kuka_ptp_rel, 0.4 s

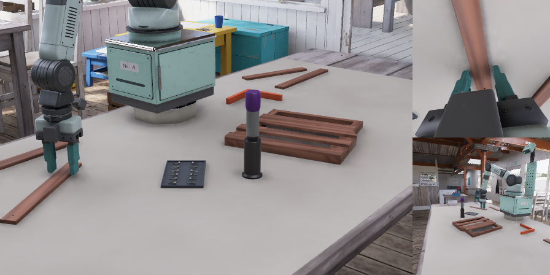R joints 70 59 -3 103 10 19 -19, 140 -480 21, 0 0 -100, -89 -46 0, 46. Camera 1287 -1265 583, -62 70 -34, 75 66 -1

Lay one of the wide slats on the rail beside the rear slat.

PTP_REL {A1 0.03, A2 0.38, A3 0.04, A4 -0.26, A5 0.01, A6 -0.13, A7 0.00}
